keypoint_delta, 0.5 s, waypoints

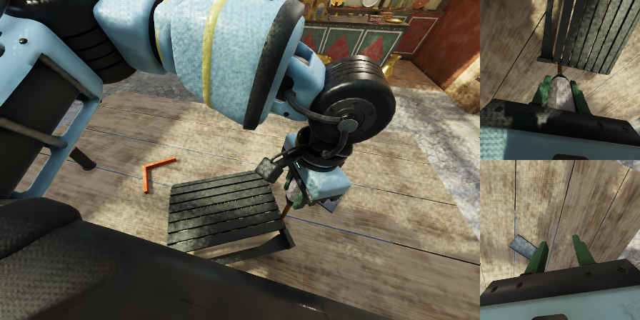R 508 287 116, 0 100 -1, 22 -1 -98, 46. L 112 298 157, 0 100 0, -22 0 98, 34. Base. Head 15 50. Camera 544, 0 77 64, 100 0 0

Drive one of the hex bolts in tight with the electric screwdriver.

R500500500 L500502489507500469493500533 B500500500 E500500
